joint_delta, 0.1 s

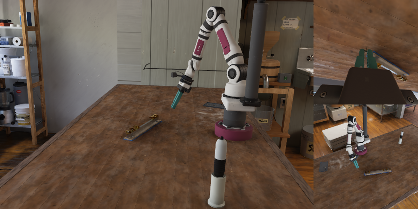R joints 50 27 131 59 29 43, 289 -194 72, 41 13 -90, -30 96 0, 6. Camera 251 1308 470, 8 -96 -25, -100 -9 2

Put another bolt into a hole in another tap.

R481526537677592239497
